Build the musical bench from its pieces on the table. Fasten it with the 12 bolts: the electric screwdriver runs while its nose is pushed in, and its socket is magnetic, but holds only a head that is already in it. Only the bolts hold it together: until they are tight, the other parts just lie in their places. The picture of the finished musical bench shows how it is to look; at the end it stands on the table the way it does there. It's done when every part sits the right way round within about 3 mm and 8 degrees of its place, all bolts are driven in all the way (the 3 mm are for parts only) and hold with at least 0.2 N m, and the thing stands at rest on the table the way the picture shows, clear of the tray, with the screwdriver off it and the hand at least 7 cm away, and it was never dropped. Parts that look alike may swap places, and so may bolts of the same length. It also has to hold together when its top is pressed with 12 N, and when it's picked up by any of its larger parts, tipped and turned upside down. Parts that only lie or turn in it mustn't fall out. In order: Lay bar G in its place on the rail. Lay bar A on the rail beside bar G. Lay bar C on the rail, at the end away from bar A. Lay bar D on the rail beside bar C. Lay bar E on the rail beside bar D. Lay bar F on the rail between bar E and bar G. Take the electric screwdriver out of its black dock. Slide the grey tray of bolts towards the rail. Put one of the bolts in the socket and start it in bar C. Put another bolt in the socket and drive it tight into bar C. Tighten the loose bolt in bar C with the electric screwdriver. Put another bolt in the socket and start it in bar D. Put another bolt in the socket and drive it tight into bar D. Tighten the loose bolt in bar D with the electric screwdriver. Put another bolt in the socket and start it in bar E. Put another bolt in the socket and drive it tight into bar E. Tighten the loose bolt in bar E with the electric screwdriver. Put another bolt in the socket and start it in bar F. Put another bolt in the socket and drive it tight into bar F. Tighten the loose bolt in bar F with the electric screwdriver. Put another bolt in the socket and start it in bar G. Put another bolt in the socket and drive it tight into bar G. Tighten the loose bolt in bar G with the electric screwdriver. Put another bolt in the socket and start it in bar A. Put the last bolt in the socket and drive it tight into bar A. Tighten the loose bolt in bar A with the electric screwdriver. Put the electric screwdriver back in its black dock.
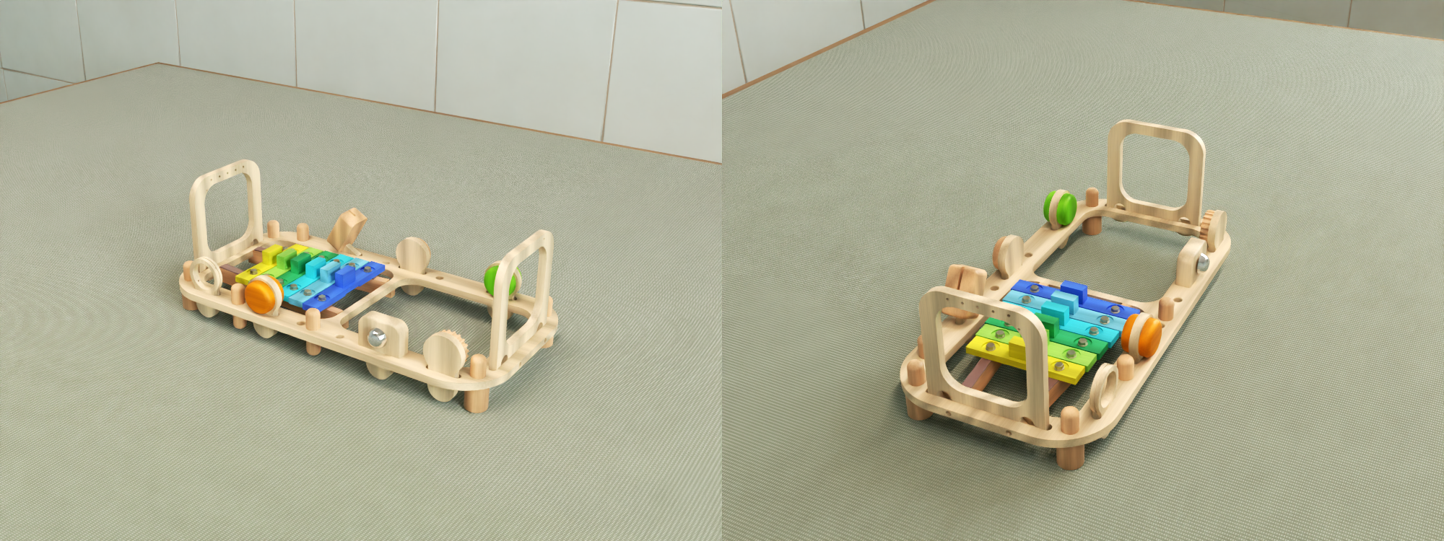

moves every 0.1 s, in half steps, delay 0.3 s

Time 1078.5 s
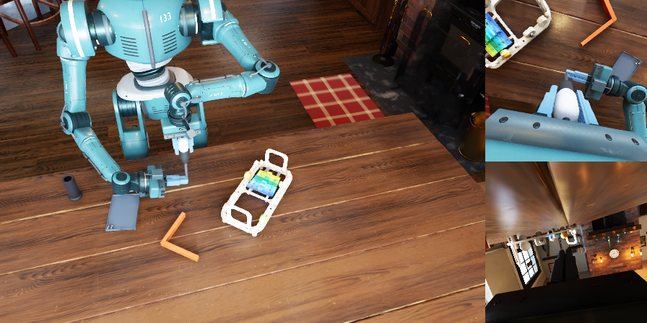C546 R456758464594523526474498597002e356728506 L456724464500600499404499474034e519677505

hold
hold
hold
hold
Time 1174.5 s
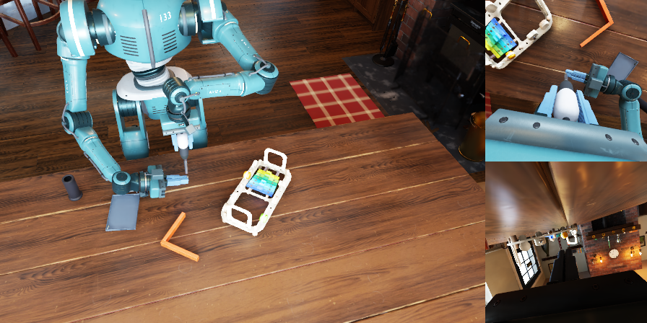C546 R457758464594523526473498596002e357728506 L457719463500600499404500473034e518677504

hold
hold
hold
hold
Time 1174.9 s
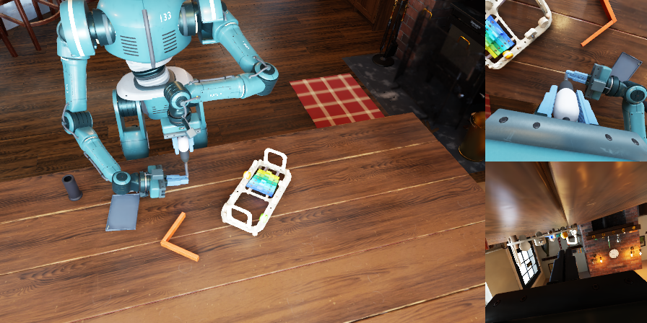C546 R457758464594523526473498596002e357728506 L457723464500600499404500473034e518679505

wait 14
L500500502
L502502502
L502504502
hold
L498502500
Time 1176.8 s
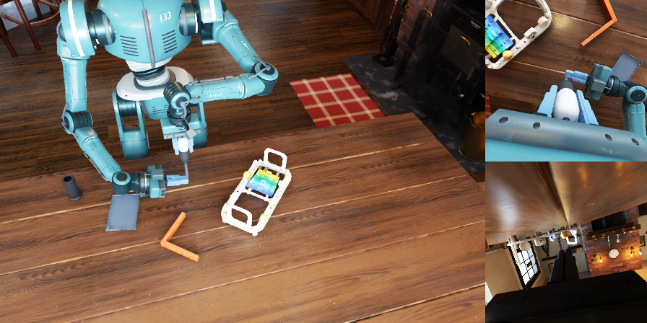C546 R457758464594523526473498596002e357728506 L457724464500600499404500473034e518679505

hold
L500502500
L500498500
hold
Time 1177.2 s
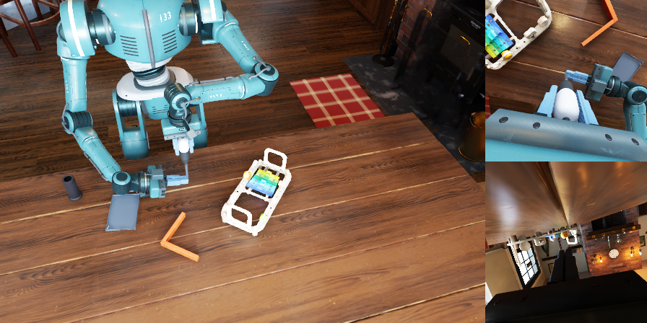C546 R457758464594523526473498596002e357728506 L457725464500600499404500473034e518679506

R500498500
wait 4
L500500498
hold
L502500500
L502500502498500500500
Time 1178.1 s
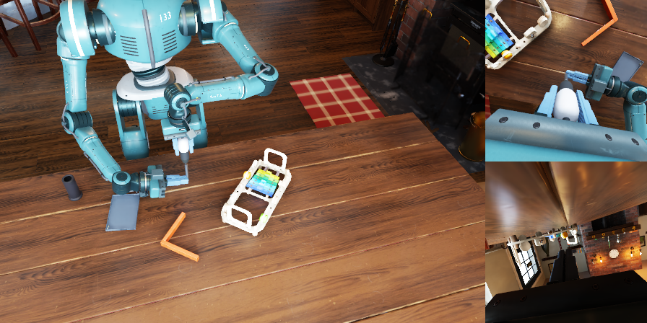C546 R457758464594523526473498596002e357728506 L457725464500600499404500473034e518679505

L501498504
hold
L498500500
L498500498
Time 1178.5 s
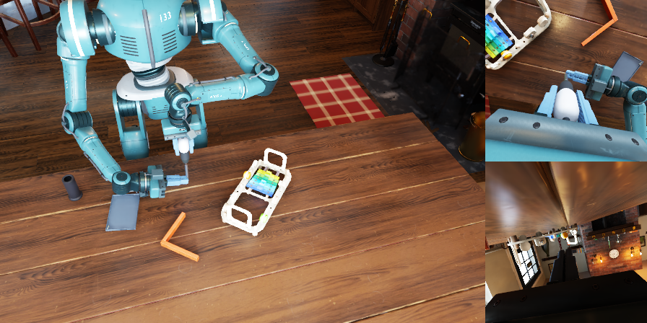C546 R457758464594523526473498596002e357728506 L457725464500600499404500473034e519679506

L498500498
L500500498
L502500498
hold
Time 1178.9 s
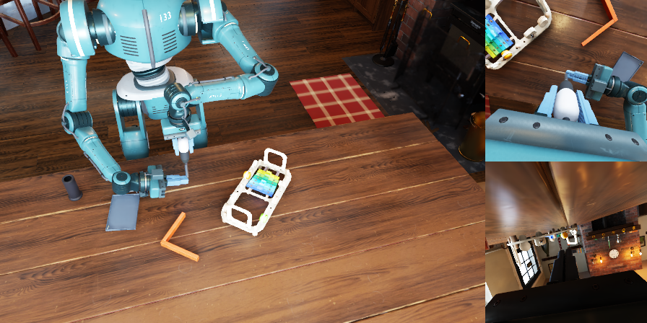C546 R456758464594523526473498596002e357728506 L456725464501600499404500473034e518679505

L502500500
L500500502
hold
hold
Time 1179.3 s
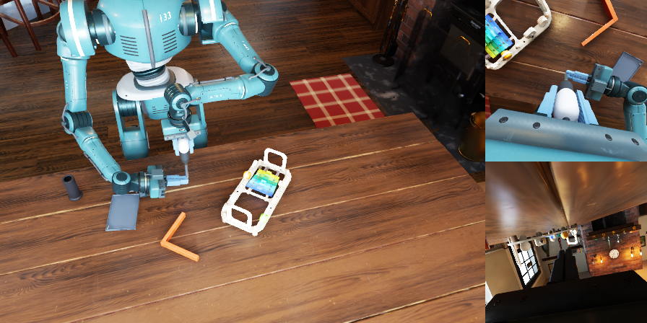C546 R456758464594523526474498596002e357728506 L457725464500600500404500473034e518679506

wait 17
L500500500500502500500
L500500500500514500500
L500498500500528500500
L500498500500536500500
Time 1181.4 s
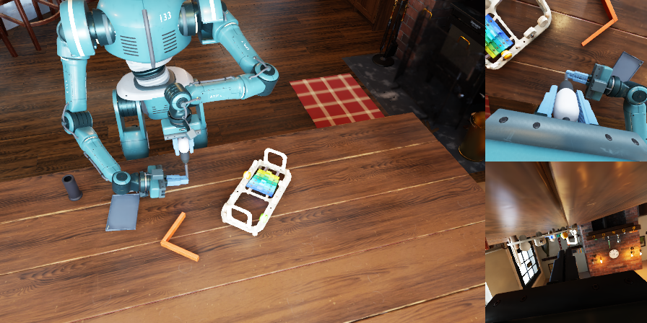C546 R457758464594523526473498596002e357728506 L457725464500600499404500473034e519680506

L500500500500538500500
L500500500500538500500
L500498500500538500500
L500498500500538500500
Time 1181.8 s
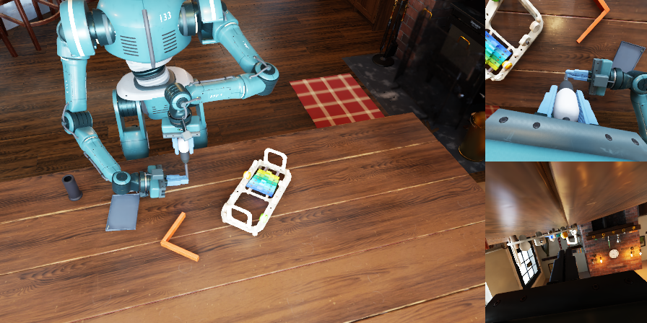C546 R457757464594523526473498596002e357728506 L456725464500600499400500493034e519679506

L500498500500538500500
L500498500500538500500
L498498500500538498500
L498498500500538498500
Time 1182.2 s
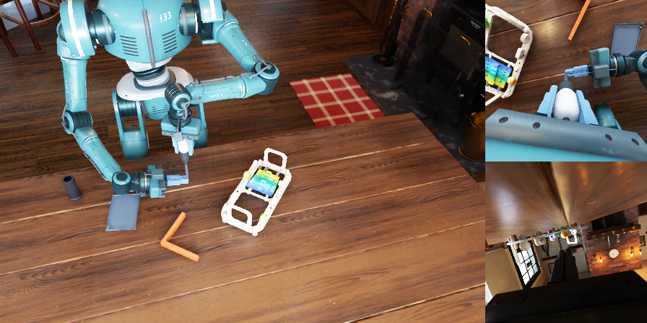C546 R457757464594523526473498596001e357728506 L456725464499600499402499521034e519678506

L500498500500538500500
L500498500500538500500
L500498500500538500500
L496498501500538498500
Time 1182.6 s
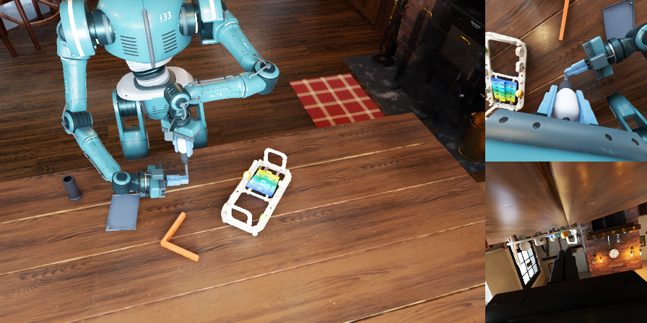C546 R457757464594523526473498596001e357728506 L456725464500600499412500548034e519677505

L500498500500538500500e502488498
L500498500500538500500
L500498500500536500500
L498498502498524498500
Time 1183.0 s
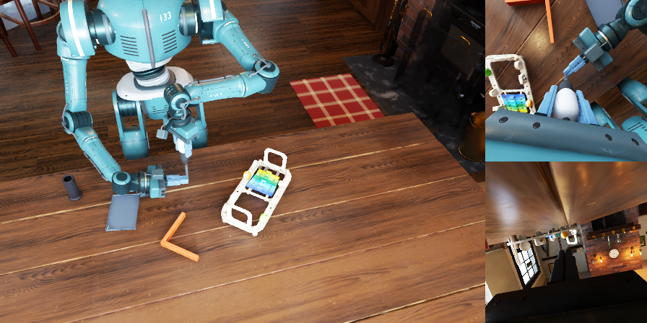C546 R457757464594523526473498596002e357728506 L455725465500600500429500570034e519676505

hold
hold
hold
hold
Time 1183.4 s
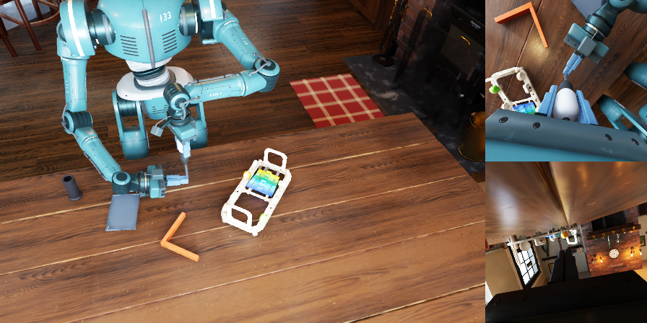C546 R456757464594523526473498596001e357728506 L455725465500600499445501584034e519675505

L502498500500500502500
hold
hold
hold
hold
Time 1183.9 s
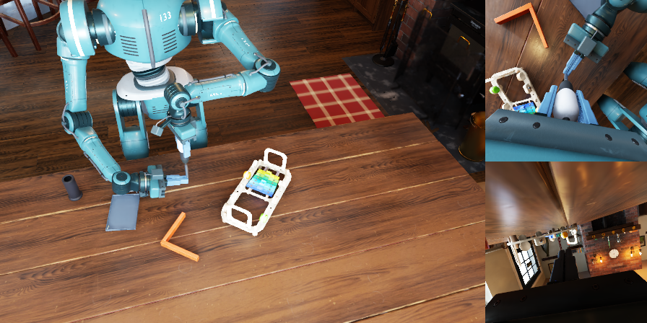C546 R456757464594523526473498596001e357728506 L455725465499600499445500584034e520675505

hold
hold
hold
hold
hold
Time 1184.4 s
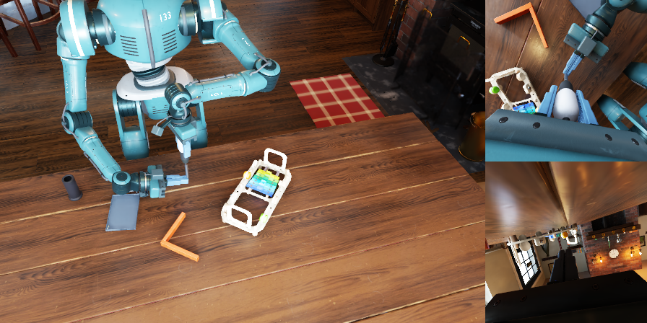C546 R457757464594523526473498596001e357728506 L455725465499600499445500583034e520675505

hold
hold
hold
hold
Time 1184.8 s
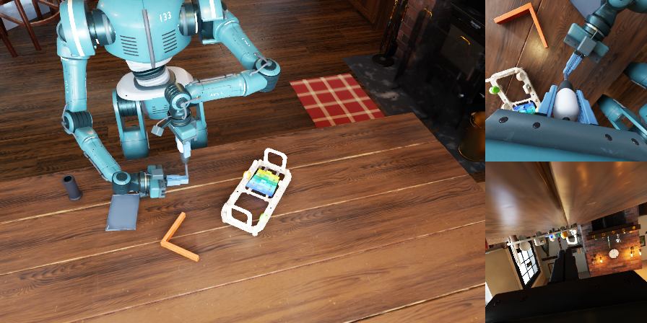C546 R457757464594523526473498596001e357728506 L455725465499600499445500583034e520675505

hold
hold
hold
hold
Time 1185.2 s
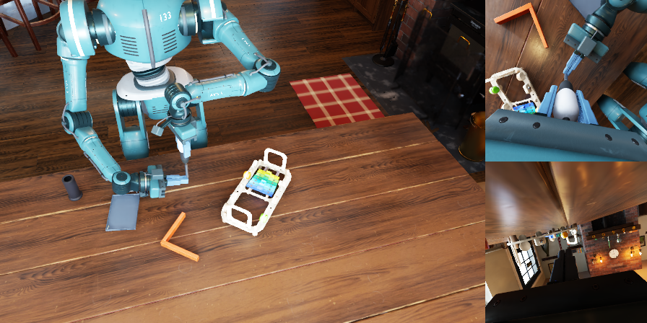C546 R457757464594523526473498596001e357728506 L455725465499600499445500583034e520675505

hold
hold
R500500500500500500514
R500500500500500500507
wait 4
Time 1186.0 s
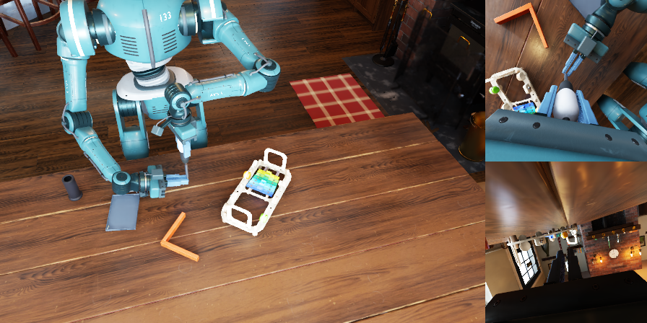C546 R456758464594523526473498596011e357728506 L455725465499600499445500583034e520675505

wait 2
R496502501
R492502500 L498496500
R485502497 L500490500
R476500492 L502482500
R465502488498500502500 L513478502
R454502482497498507500 L527476503
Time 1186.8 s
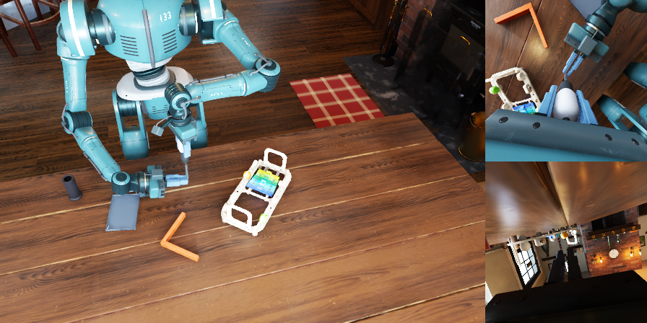C546 R456758464594523526473498596007e356728507 L455725465499600499445500583034e520675505

R442504474495496517493 L548478507
R430508464492492530500 L571480509
R420510454488488543500 L589482509502500500500
R412512444482484554500 L600484509
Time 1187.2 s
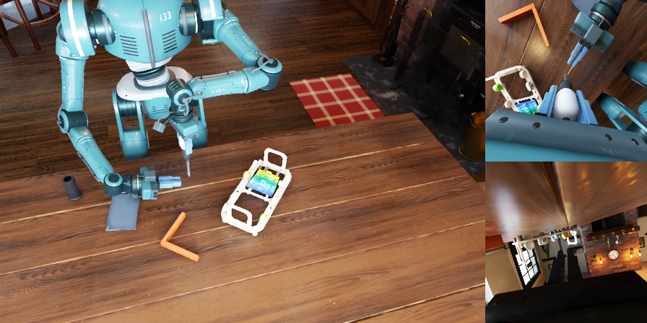C546 R449758462593525527473498596007e352727506 L458721465499600499445500583034e522673506

R406514434477482561500 L604486511
R401516427474482564500 L607486514e556482567
R398516426470484565500 L607488516
R398512426468482565500 L607486516
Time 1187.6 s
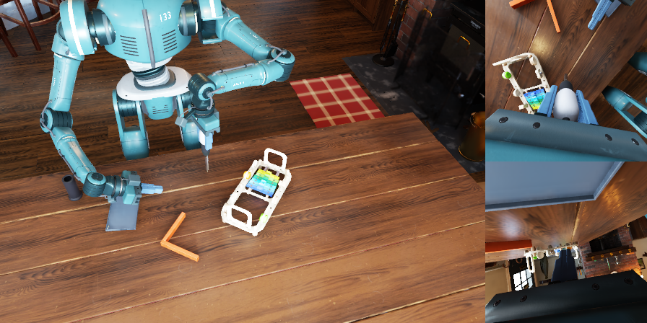C546 R433760452579553530466498594000e343719496 L475717467499600500445499583034e533671516

R401510427467482563500 L609490516
R403510429467484559500 L610494513
R415514437469486553500 L606500512
R431518448473488542500 L600504511
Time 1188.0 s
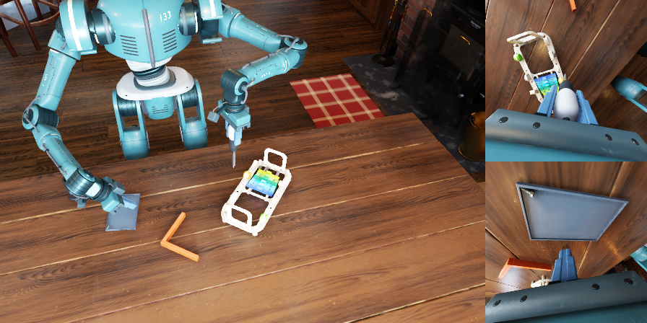C546 R412763437542588522455499589000e339707483 L498715470499600500445499584034e544668530

R452518462481490528500 L587516510
R472518479489494516500 L571530509
R488512490494498509500 L550542507
L531548502
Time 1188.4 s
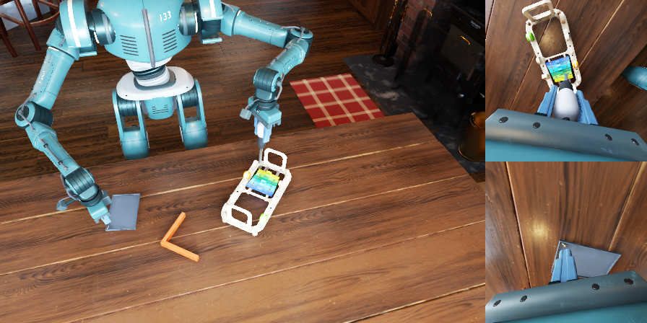C546 R394765423505600504446500584000e340701478 L520715473499600500445499583034e549666543

R500502500500500500500 L516542501e501504504
L508530500
L506516499500498500500
R500498500
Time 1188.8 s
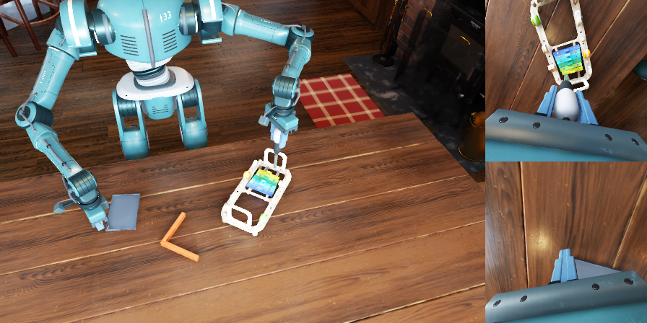C546 R390768420496600498444499583000e341701477 L532723475499600500445499583034e550668548

hold
hold
hold
hold
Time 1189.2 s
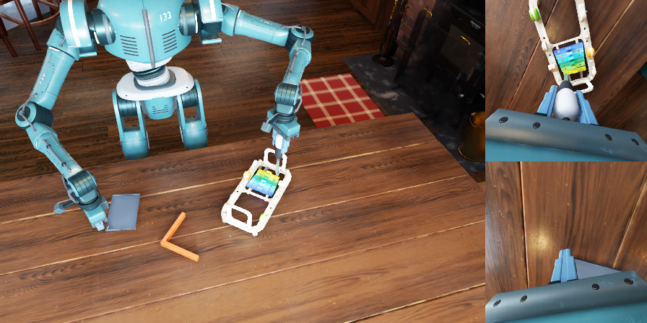C546 R390768420496600498444499583000e341701477 L533728474499600500444499583034e550668548

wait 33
L500500500
L498504502
L499508504
L499508504
L497508505
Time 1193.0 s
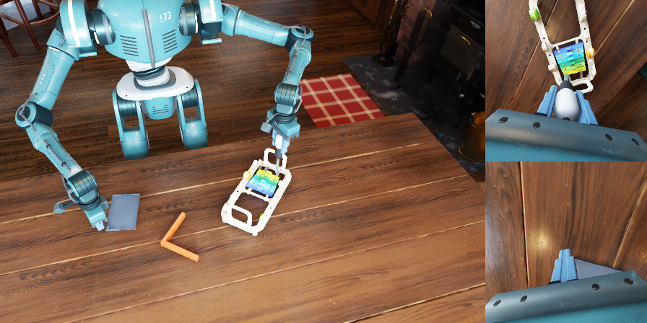C546 R390768420496600498444499583000e341701477 L533728474499600500444499583034e550668548

L496510503
L498510502
L498508502
L498506502
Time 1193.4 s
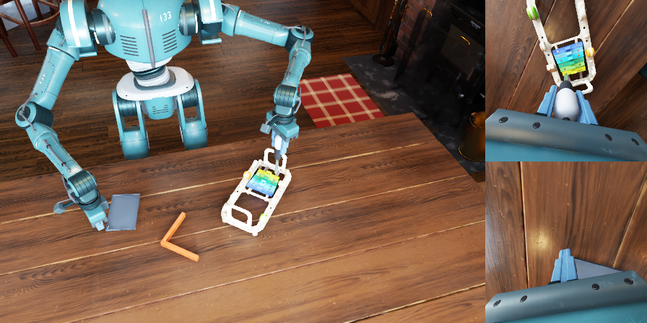C546 R390768420496600498444499583000e341701477 L533730475499600500444499583034e550669549

L500506500
L500506500
L500506500
L500506500
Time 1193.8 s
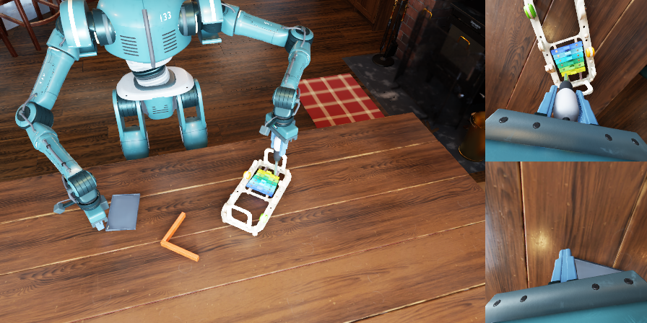C546 R390768420496600498444499583000e341701477 L532732476499600500444499583034e550670549

L500506500
L500498500
hold
hold
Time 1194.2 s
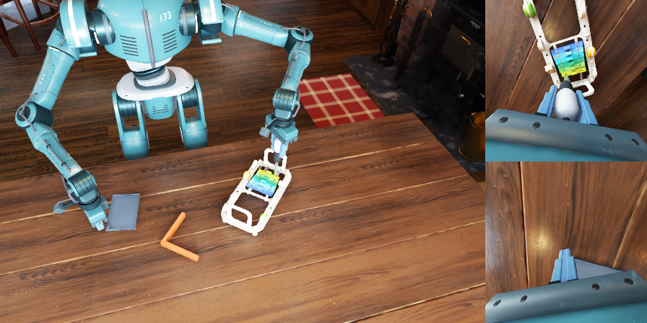C546 R390767420496600498444499583000e341701477 L533734476499600500444499583034e550670549

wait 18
L498500500
hold
L500500500
hold
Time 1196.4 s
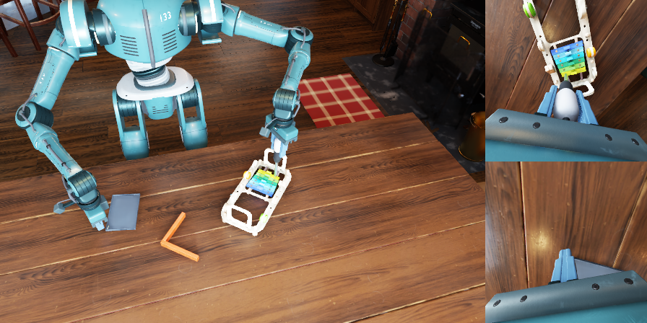C546 R390768420496600498444499583000e341701477 L533734476499600500444499583034e550670549

L500498502
L498498502
hold
L498500498
hold
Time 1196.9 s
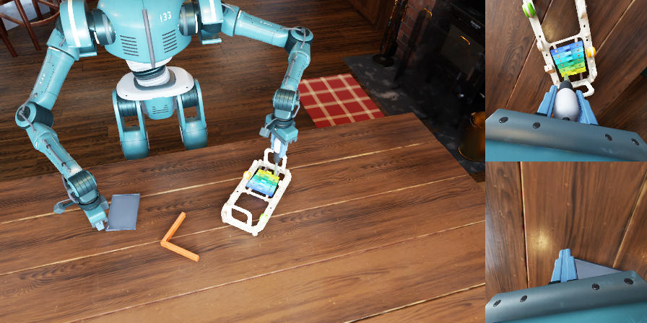C546 R390768420496600498444499583000e341701477 L533734476499600500444499583034e550670549

hold
L502498498
L502498500
L502498502
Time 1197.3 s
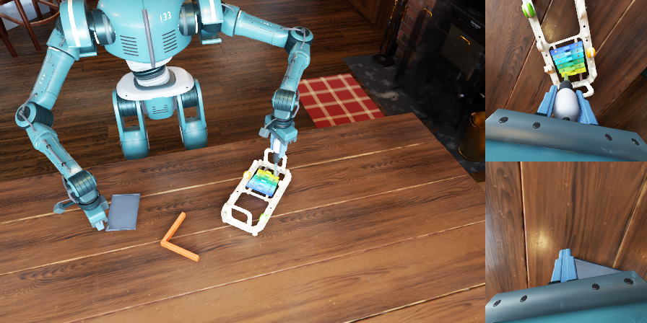C546 R390768420496600498444499583000e341701477 L532734476499600500444499583034e550670549

L503498504
L501498504
L496498503
L496500499
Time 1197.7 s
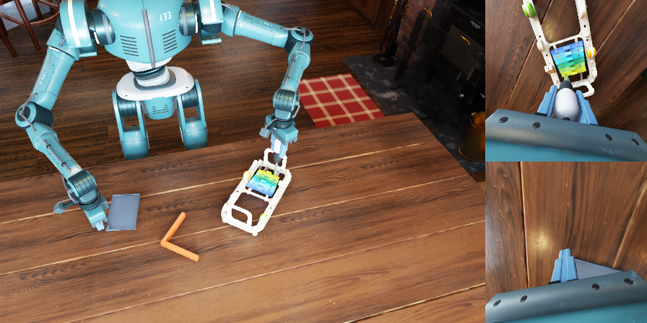C546 R390768420496600498444499583000e341701477 L533734476499600500444499583034e550670549

hold
hold
hold
hold
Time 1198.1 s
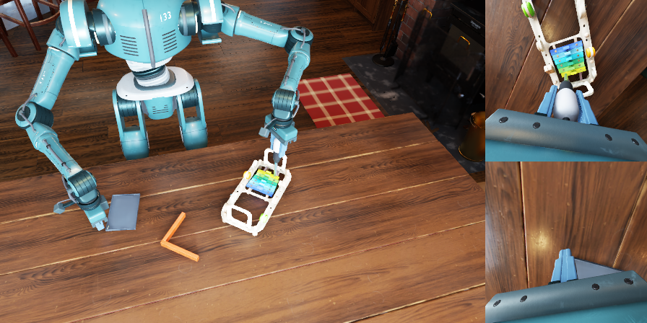C546 R390768420496600498444499583000e341701477 L532734476499600500444499583034e550670549

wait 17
L502498500
L502498498
L502498498
L502498498
hold
